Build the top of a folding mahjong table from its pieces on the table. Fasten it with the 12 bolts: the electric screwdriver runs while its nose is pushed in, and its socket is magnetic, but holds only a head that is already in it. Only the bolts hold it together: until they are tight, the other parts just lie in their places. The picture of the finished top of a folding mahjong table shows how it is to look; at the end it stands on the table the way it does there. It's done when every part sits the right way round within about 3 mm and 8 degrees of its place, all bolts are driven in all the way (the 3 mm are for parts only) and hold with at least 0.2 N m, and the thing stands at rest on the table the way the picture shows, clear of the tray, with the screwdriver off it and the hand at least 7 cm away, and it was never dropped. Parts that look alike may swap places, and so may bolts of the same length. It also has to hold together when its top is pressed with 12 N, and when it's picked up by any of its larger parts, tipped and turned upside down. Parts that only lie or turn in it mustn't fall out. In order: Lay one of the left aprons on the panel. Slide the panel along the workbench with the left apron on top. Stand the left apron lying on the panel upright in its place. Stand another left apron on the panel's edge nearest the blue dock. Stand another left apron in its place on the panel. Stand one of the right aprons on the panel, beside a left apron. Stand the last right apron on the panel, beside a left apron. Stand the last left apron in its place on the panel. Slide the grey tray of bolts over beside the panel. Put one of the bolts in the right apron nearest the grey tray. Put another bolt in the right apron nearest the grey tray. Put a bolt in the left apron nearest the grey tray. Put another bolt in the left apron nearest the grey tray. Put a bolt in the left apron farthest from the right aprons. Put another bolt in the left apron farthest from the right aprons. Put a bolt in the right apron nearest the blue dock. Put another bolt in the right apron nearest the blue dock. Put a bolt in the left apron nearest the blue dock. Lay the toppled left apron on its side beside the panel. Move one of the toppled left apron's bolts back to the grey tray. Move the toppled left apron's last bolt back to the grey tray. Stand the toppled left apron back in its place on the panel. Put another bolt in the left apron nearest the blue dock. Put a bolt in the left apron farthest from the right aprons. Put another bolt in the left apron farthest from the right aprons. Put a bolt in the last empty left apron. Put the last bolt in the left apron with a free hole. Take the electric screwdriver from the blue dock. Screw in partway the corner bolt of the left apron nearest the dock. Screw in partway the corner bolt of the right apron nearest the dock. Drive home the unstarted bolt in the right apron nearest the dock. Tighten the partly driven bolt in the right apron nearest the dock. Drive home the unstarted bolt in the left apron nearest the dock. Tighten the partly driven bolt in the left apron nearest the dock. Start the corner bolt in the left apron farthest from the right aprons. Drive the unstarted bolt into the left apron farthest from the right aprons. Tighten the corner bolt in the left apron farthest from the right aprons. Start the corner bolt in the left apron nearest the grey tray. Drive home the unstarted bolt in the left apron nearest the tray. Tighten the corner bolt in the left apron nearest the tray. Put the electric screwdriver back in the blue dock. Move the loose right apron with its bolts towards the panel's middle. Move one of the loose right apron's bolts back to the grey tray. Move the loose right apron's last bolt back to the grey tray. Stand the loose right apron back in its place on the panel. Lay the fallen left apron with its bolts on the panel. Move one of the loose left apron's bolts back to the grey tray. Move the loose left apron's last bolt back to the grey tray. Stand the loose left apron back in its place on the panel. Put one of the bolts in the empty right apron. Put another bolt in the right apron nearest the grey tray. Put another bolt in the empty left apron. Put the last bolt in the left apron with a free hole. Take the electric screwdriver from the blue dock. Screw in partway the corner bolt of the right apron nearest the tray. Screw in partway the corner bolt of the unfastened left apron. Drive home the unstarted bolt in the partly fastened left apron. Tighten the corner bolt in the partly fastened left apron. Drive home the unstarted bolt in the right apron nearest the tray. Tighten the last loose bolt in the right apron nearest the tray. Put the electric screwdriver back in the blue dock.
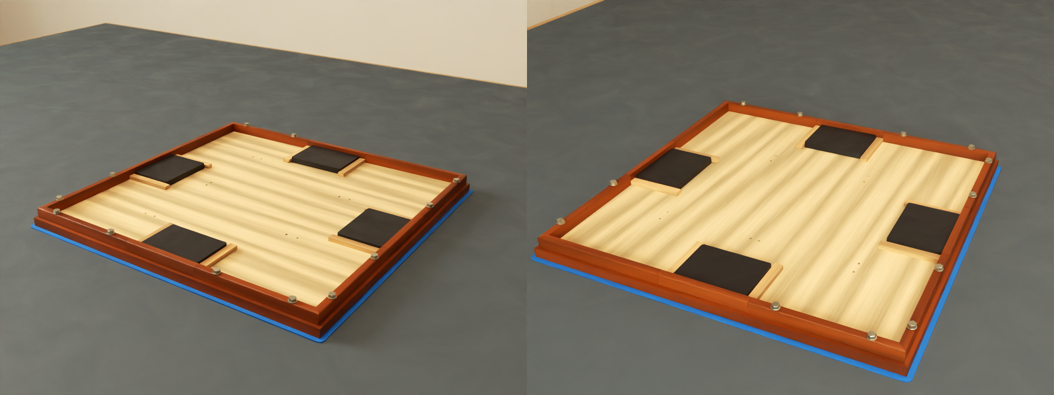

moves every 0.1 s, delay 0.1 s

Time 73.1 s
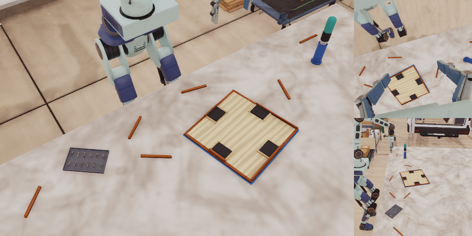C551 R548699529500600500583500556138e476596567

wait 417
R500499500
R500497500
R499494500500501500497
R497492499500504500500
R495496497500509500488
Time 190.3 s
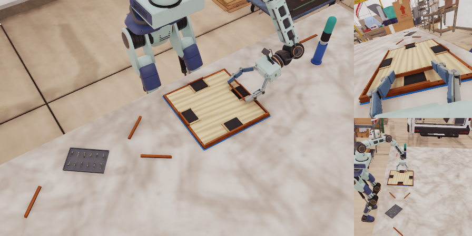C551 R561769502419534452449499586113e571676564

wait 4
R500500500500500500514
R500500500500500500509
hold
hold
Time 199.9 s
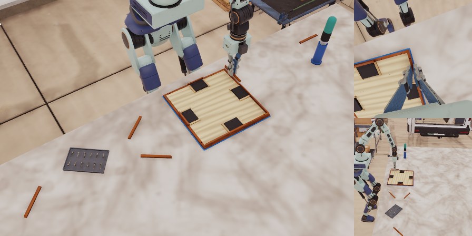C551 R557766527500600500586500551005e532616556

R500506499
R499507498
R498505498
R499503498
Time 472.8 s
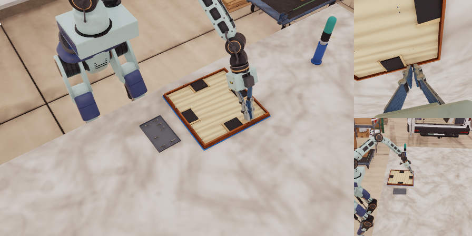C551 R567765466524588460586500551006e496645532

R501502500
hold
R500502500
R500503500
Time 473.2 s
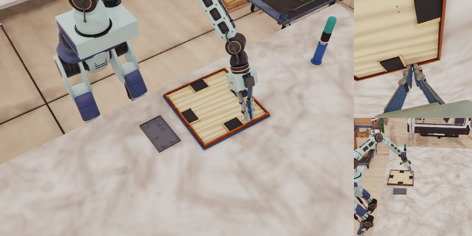C551 R567765466524588460586500551006e496645532

R500500500
hold
hold
hold
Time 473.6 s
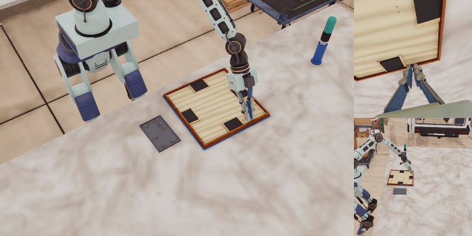C551 R567765466524588460586500551006e496645532

hold
hold
hold
hold
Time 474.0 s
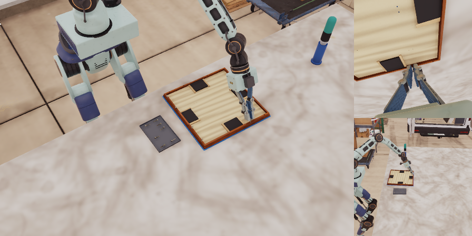C551 R567765466524588460586500551006e496645532

hold
hold
hold
R499498501
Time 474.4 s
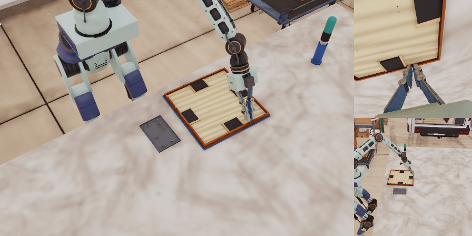C551 R567765466524588460586500551006e496645532

R499497501
hold
hold
hold
hold
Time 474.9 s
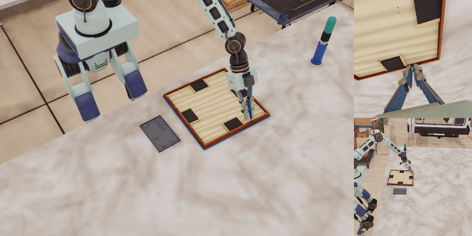C551 R567764466524588460586500551006e495644532

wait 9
R500501500
R500502500
R500503500
hold
R500502500
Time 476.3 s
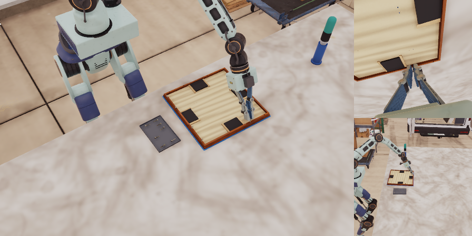C551 R567765466524588460586500551006e496645532

hold
R500502500
R500503500
R500504500
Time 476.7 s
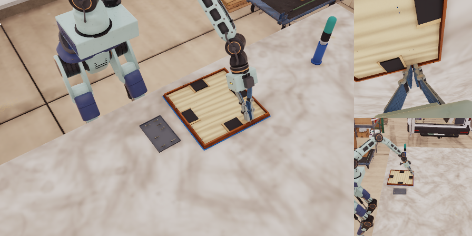C551 R567766466524588460586500551006e496645532

R500504500
R500503500
hold
hold
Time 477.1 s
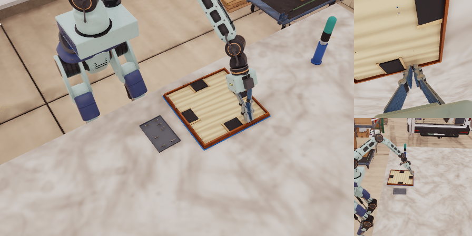C551 R567767466524588460586500551006e496647532

hold
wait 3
R500500500500500500505
R500500500500500500503
hold
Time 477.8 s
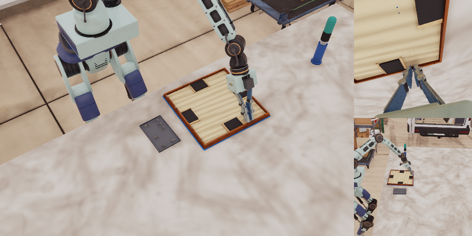C551 R567767466524588460586500551011e496647532

hold
hold
hold
hold
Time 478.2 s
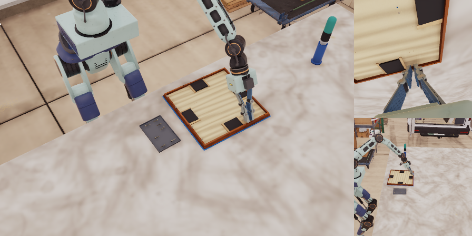C551 R567767466524588460586500551009e496647532

hold
hold
hold
hold
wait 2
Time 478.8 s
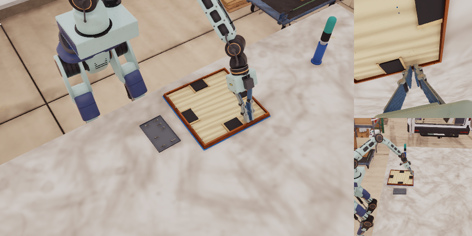C551 R567767466524588460586500551009e496647532

hold
hold
hold
hold
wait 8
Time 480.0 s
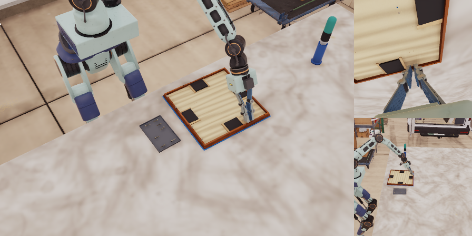C551 R567767466524588460586500551009e496647532

hold
hold
hold
hold
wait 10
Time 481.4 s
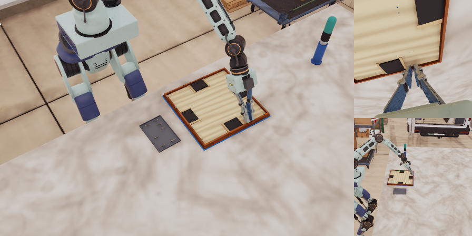C551 R567767466524588460586500551009e496647532

hold
hold
hold
hold
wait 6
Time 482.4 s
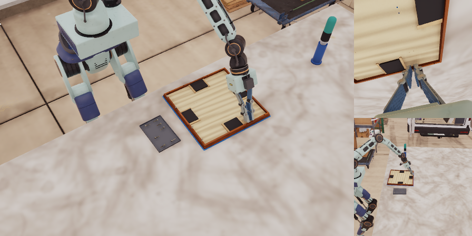C551 R567767466524588460586500551009e496647532

hold
hold
hold
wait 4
R500497500
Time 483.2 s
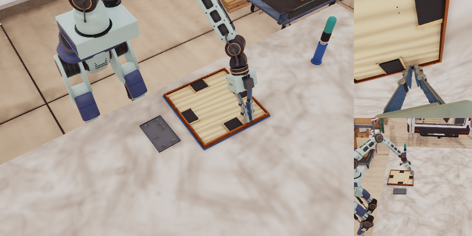C551 R567767466524588460586500551009e496647532

R499493500
R496486499501502501500
R491481498502504502505
R481478495506510503500
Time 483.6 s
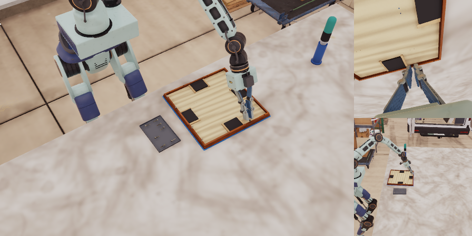C551 R565762465522589460587500549010e494643532

R468480493510515504503
R458484490514520505500
R451488489517523505500
R447492488519525504500
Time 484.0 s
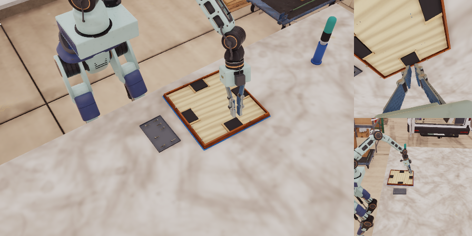C551 R548754461507596474597499523013e487634523

R447495489520526503504
R446498488522526501500
R447500489524525498505
R448501489524525496500
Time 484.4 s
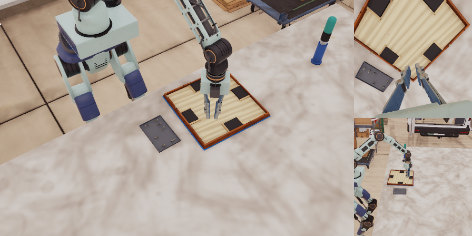C551 R526753457501600504599499485018e477631506

R447502488524526494500
R449504488524526491500
R449506489524525488504
R449509489523525485500
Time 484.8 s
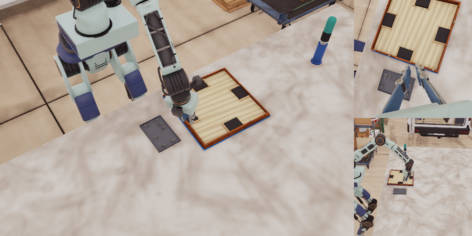C551 R506754452517593532588500453021e464631491

R450511488522525482500
R453515488520524481500
R457519489518521481500
R466521492513516484500
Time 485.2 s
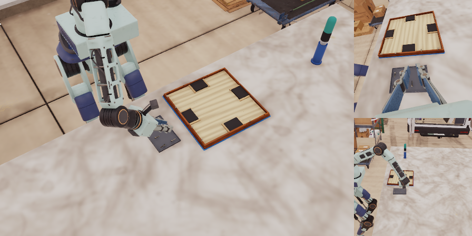C551 R485760447554571545565499424022e440639471

R477520494508511489504
R488515498504506495500
R496510499501503498500
R500505500500501500497
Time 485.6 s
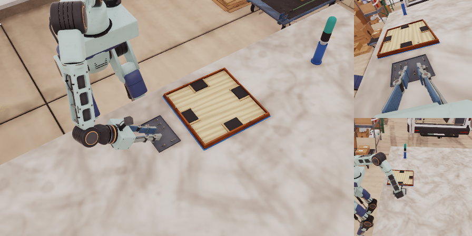C551 R477767445570557543553499415026e424652461

hold
hold
hold
hold
hold
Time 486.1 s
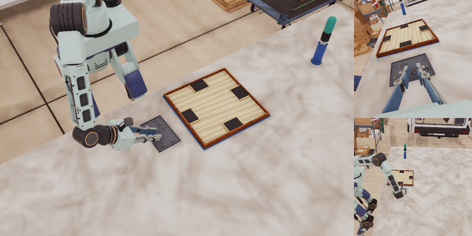C551 R477768445569557543553500415023e424653461

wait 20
R500501500500499500494
R500502500500498500500
R500505500500498500488
R500506501500498500500
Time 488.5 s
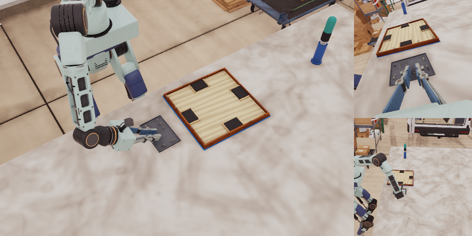C551 R477768445569557544554500416015e424653461

R500506501500498500500
R500505500
R500503500
hold
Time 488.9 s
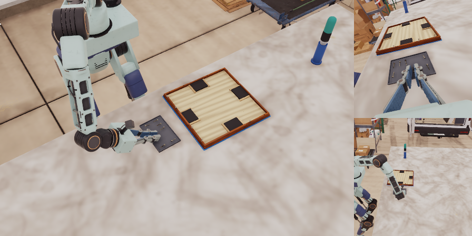C551 R477771445568557546556500417010e425656460

R500501500
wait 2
R500501500500500500495
R500501500500500500495
R500501500500500500493
hold
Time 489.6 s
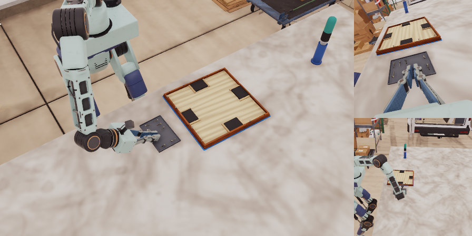C551 R477771445568557546556500417006e425656460

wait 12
R500499500
R500497500
R501492500499499501500
R503486501499498502500
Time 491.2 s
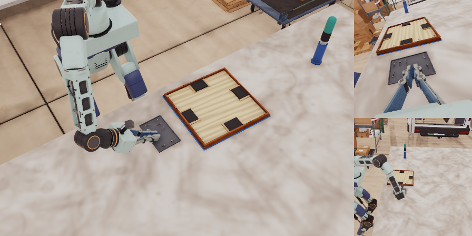C551 R477770445568557546556500417006e425655460

R511483503497493505500
R522482504493486508500
R535484506488479513500
R543487508484474515500
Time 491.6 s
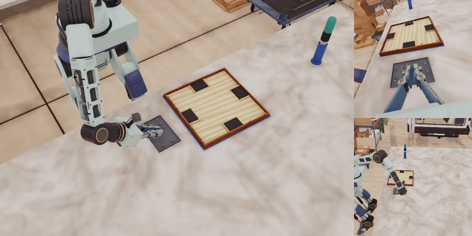C551 R483763446555567550568499427006e438645467

R548490509481473515500
R551491510480472513500e561485540
R551493511479473511500
R551495513479474508500
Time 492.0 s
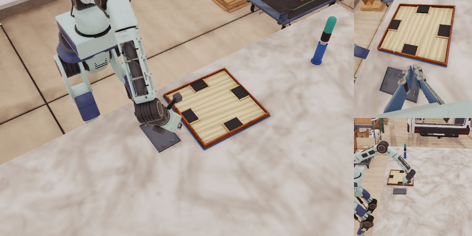C551 R504758451519588543592500460006e463639483

R552495514479475505500
R552496514479476503500
R552497514479476501500
R551498515480477500500
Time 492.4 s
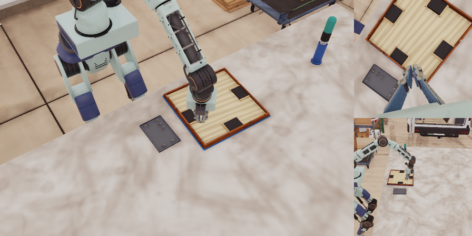C551 R524757456502598521600500492006e475637496

R552499515481478498500
R553500515481478496500
R551500515482479495500
R551500516483480494500
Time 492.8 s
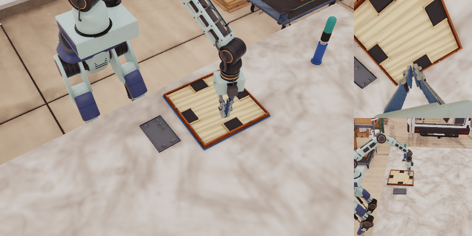C551 R549756464503599489595500530006e488638517

R551501515484480492500
R551503516485480491500
R545506514488483492500
R538509513490486493500
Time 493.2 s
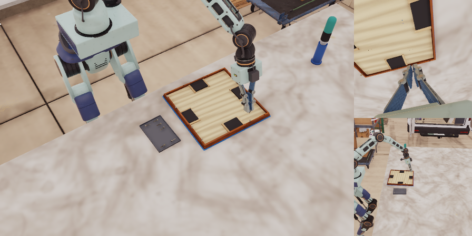C551 R571756471520593470582500557006e494643528

R527513509493490494500
R514515505496494496500
R505514500
R501510499500499499500
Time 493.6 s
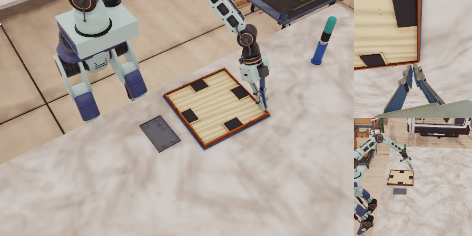C551 R581761474530589465574501567006e496647531

R500505500
hold
hold
hold
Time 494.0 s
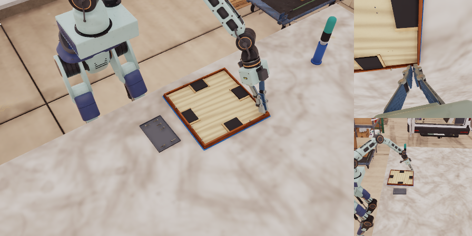C551 R581764474532588466574500568006e497648531

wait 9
R499502499
R499503499
R499503500
hold
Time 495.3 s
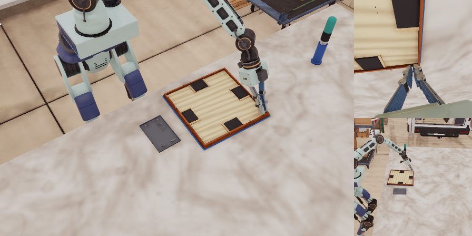C551 R581764474532588466574500567006e497649531

hold
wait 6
R500501500
R500502500
R500502500
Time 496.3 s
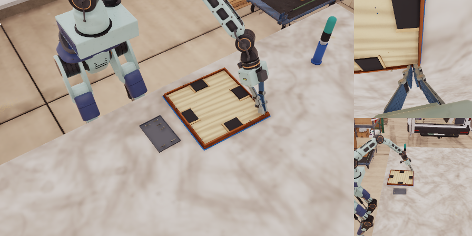C551 R581765474531588466574500567006e497649531

R500502500
hold
R500502500
R500502500
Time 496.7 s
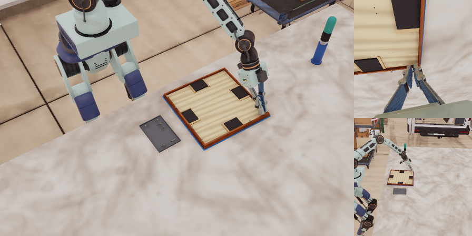C551 R581766474531588466574500567006e497649531

R500503500
R501503500
R500503500
R500501500
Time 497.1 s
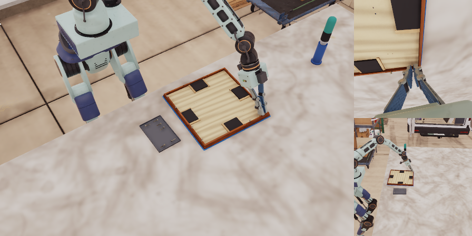C551 R581767474531588466574500567006e498650531

hold
hold
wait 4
R500500500500500500514
R500500500500500500504
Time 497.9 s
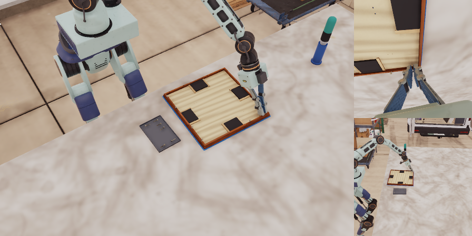C551 R581767474531588466574500567006e498650531

hold
hold
hold
hold
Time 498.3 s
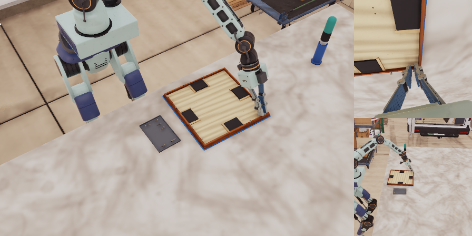C551 R581767474531588466574500567010e498650531

hold
hold
hold
hold
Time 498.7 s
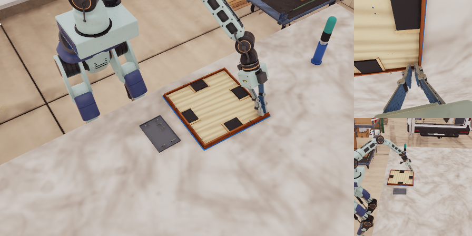C551 R581767474531588466574500567010e498650531

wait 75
R500498500
R500495500
R497490500501499501500
R493485501502497502504
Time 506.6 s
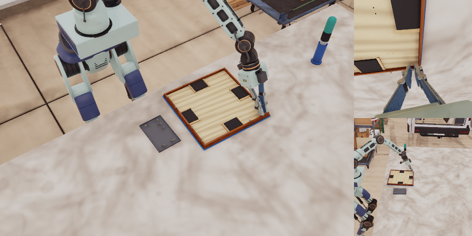C551 R581766474532588466574500567010e498650531

R481484501505493505500
R469487503509488508500
R458490504512483511500
R451493505513479514500
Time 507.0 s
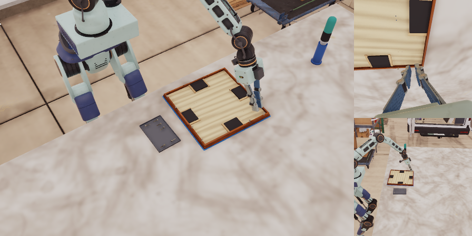C551 R571760475527594478564500577014e488638518

R447495504513476517500
R446497503513475519500
R446498501512475521505
R444500499510475522504
